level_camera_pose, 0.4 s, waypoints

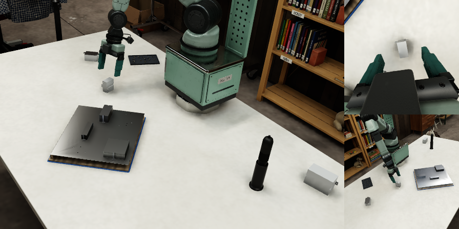R -212 826 1506, -14 97 -20, -81 0 59, 84. Camera 1687, 4 57 82, 100 -7 0
R447706626486597480419500559084

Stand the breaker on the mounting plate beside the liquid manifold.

R452714634461574445419500558041
